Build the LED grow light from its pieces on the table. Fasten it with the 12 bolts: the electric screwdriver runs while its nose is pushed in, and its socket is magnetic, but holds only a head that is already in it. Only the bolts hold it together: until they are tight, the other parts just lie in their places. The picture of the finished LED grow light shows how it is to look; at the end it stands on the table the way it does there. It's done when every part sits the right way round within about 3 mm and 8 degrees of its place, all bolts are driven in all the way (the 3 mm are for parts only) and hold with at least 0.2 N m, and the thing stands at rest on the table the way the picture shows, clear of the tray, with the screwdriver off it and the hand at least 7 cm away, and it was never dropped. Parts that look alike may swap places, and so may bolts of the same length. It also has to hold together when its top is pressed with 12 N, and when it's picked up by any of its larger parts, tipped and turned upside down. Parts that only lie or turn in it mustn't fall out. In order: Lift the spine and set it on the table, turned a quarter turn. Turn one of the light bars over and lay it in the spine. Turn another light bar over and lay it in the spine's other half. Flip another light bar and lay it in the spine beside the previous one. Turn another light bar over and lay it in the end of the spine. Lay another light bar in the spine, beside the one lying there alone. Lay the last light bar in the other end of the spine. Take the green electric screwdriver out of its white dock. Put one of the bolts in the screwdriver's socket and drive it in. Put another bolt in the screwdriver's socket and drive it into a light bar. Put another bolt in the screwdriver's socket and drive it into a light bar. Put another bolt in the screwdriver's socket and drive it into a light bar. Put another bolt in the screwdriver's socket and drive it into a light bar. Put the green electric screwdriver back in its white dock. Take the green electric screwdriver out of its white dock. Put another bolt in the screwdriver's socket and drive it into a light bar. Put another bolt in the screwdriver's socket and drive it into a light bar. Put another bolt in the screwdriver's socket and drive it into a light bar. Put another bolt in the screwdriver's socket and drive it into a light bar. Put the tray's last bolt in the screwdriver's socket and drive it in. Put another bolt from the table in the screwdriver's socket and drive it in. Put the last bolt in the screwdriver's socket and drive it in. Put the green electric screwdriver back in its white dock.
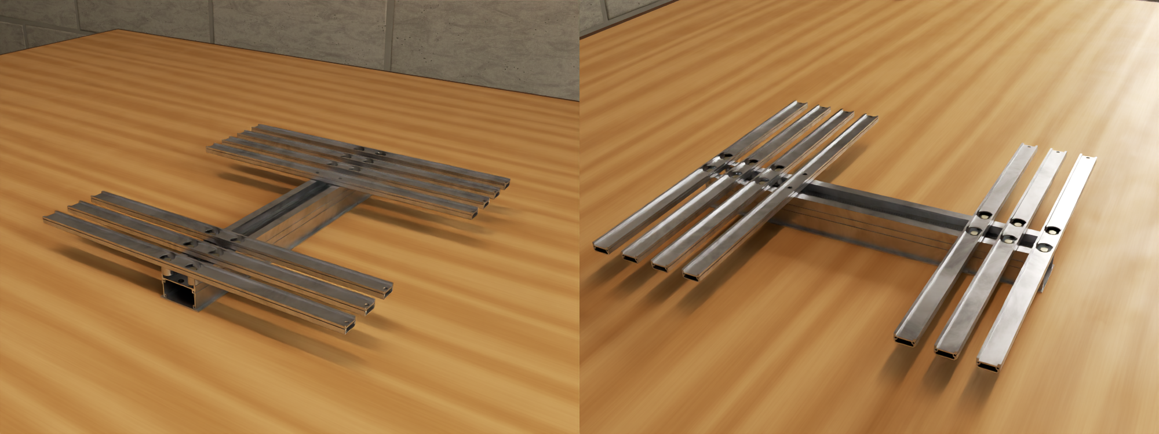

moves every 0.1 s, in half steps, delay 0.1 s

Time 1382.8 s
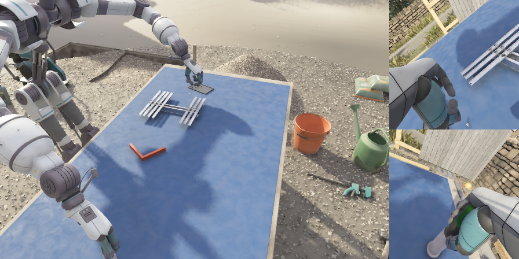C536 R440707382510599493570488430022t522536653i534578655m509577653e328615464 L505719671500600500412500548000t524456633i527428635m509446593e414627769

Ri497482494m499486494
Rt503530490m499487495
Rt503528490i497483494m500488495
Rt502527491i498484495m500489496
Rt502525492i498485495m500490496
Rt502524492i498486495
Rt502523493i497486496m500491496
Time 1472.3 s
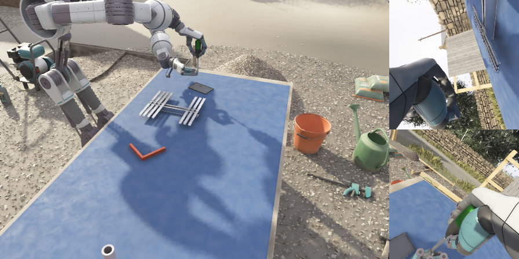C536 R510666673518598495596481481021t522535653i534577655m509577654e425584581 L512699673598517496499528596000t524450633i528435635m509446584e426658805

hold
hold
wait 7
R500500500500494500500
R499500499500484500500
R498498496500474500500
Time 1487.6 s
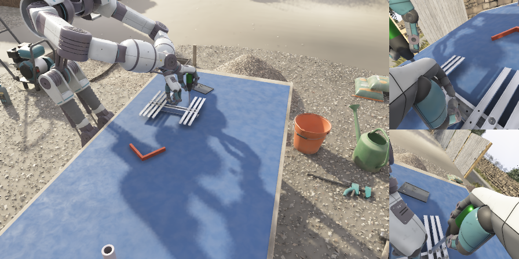C536 R499695622516598510578482560021t522535653i534577655m509577654e389604533 L474728628494598480431511572000t524456633i527428635m509446593e441669772

R500510500
R500508500
R500506500
R500504500
R500502500
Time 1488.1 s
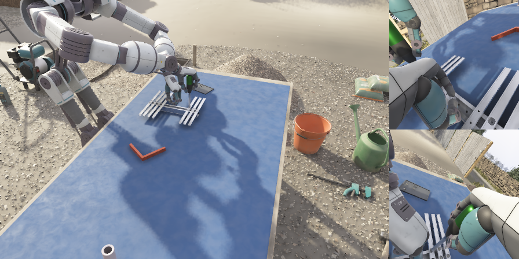C536 R499698622516598510578482560021t522535653i534577655m509577654e389605534 L474728628494598480431511572000t524456633i527428635m509446593e441669772

hold
R500502500
hold
R499502499
hold
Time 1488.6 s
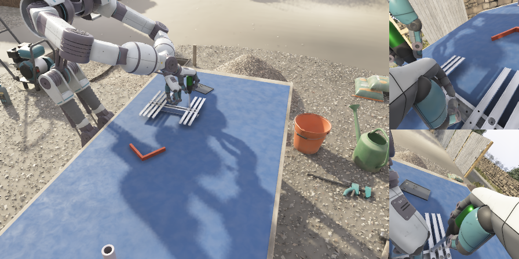C536 R499699622516598510578481560021t522535653i534577655m509577654e390606534 L474728628494598480431511572000t524456633i527428635m509446593e441669772

R499502499
R500498500
hold
hold
hold
hold
Rm499492497
hold
hold
Rm500491497
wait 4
Rm500492497
hold
Ri497482493
hold
hold
hold
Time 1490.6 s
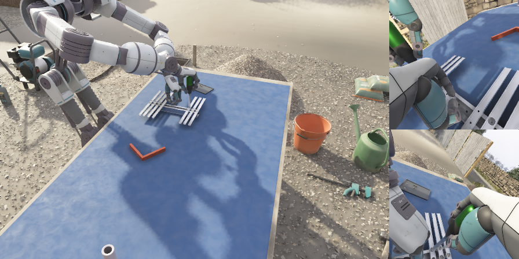C536 R499699622516598510578481560021t521535653i534577655m509576654e389606534 L474728628494598480431511572000t524456633i527428635m509446593e441669772

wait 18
Rm500491496
R499500499
hold
R497500500t505528491
R499500501
hold
R500500503
hold
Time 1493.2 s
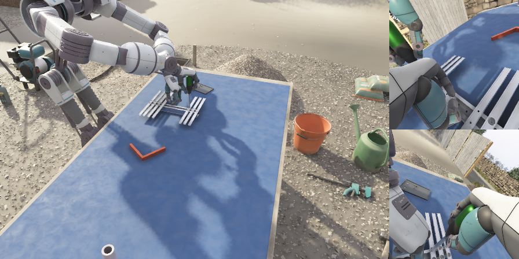C536 R499699622516598510578482560021t522535653i534577655m509576654e389606534 L474728628494598480431511572000t524456633i527428635m509446593e441669772

R499500504t504529490
hold
R499500501501500499500
R497500497i496481493
Rm499491496
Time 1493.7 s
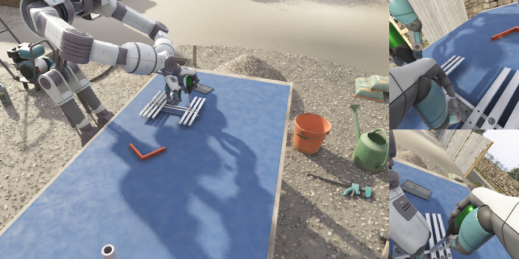C536 R499699622516598510577481560021t522535653i534577655m509576654e389606533 L474728628494598480431511572000t524456633i527428635m509446593e441669772

R500500497
R501500499
R504500498t505530490
Rm500491496
R504500501
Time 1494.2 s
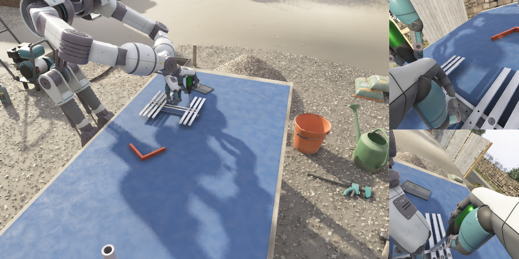C536 R499699622516598511577481560021t522535653i533577655m509576654e389606534 L474728628494598480431511572000t524456633i527428635m509446593e441669772

Rt504530490
R500496503
hold
hold
R499500499
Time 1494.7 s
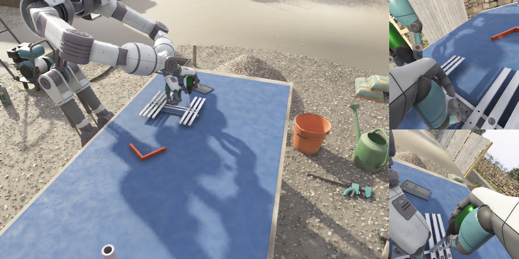C536 R499699622516598510578481560021t522535653i533577655m509576654e389606534 L474728628494598480431511572000t524456633i527428635m509446593e441669772

hold
R499502499
hold
hold
R500500500
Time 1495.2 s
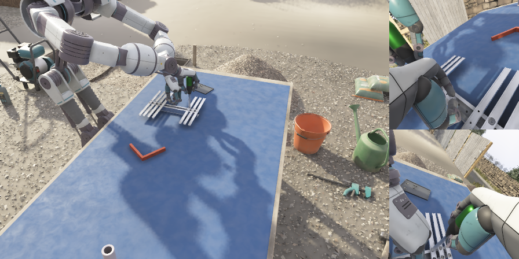C536 R499699622516598511577481560021t522535653i533577655m509576654e389607534 L474728628494598480431511572000t524456633i527428635m509446593e441669772

R500502500
hold
Rt503530490
R500502500
hold
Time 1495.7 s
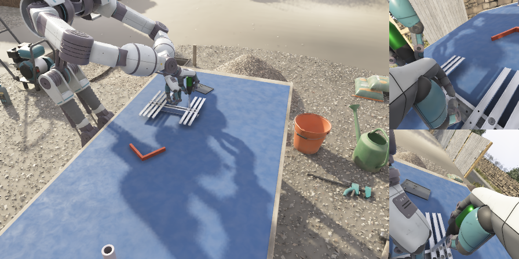C536 R499700622516598511577481560021t521535653i533577655m509576654e389607534 L474728628494598480431511572000t524456633i527428635m509446593e441669772

R500498500
hold
hold
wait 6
Ri498481493
hold
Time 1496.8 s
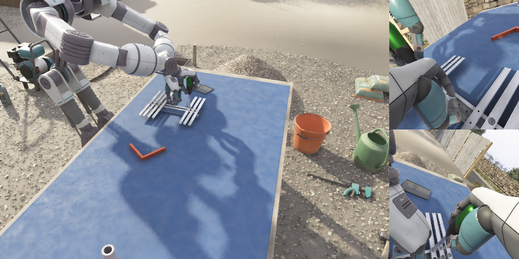C536 R499700622516598511578481560021t521535653i533577655m509576654e389607534 L474728628494598480431511572000t524456633i527428635m509446593e441669772

hold
hold
Rt504529490
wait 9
Rt505529490
hold
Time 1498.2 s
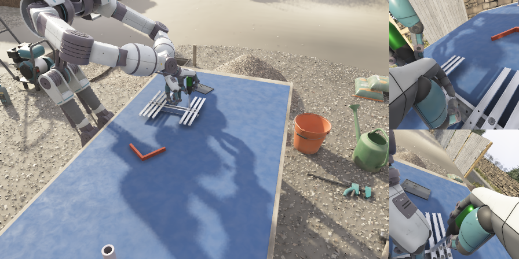C536 R499700622516598510577481560021t521535653i535577654m509577654e389607534 L474728628494598480431511572000t524456633i527428635m509446593e441669772

hold
hold
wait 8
R497502500
R497504500
R499508501
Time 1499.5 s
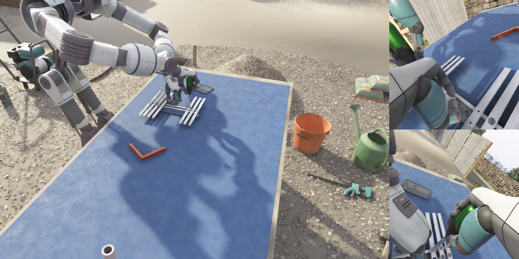C536 R499700622516598510577481560021t521536653i535577654m509577654e389607534 L474728628494598480431511572000t524456633i527428635m509446593e441669772

R500510500
R500512500t505529490
R500512500
R500514500
hold
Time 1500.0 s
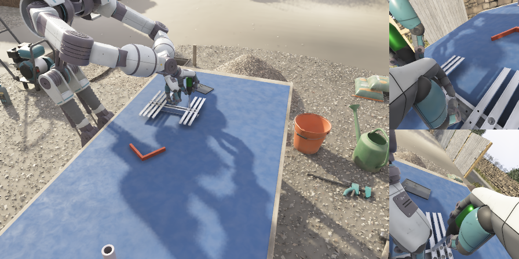C536 R499701622516598510577481560021t521536653i535577654m509577654e389608534 L474728628494598480431511572000t524456633i527428635m509446593e441669772

hold
Ri496481493
R500512500
Rt506530490
hold
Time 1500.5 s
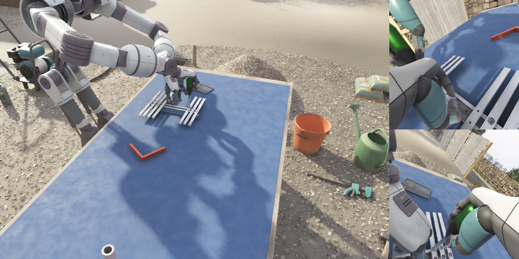C536 R499701622516598510577481560021t522536653i535577654m509577654e389608534 L474728628494598480431511572000t524456633i527428635m509446593e441669772

hold
hold
R500512500
hold
hold
